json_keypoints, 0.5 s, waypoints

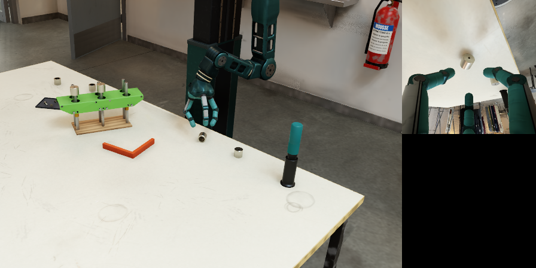R 74 -296 834, 41 -30 -86, 88 38 29, 64, tips 0 -40 152, 35 20 152, -35 20 153. Base. Camera 1002 -1484 1572, -55 70 -46, 77 64 5
{"arm": {"points": [25.0, -260.0, 937.8, 37.3, -311.4, 822.2, 111.1, -279.9, 846.5], "thumb": [0.0, -40.0, 152.1], "index": [35.0, 20.2, 152.2], "middle": [-34.8, 20.1, 152.6]}, "base": [0.0, 0.0, 0.000]}

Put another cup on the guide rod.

{"arm": {"points": [22.5, -208.8, 890.0, 36.1, -302.9, 805.7, 110.2, -286.3, 840.6], "thumb": [0.0, -40.1, 152.0], "index": [35.1, 20.2, 152.2], "middle": [-34.9, 20.1, 152.5]}}
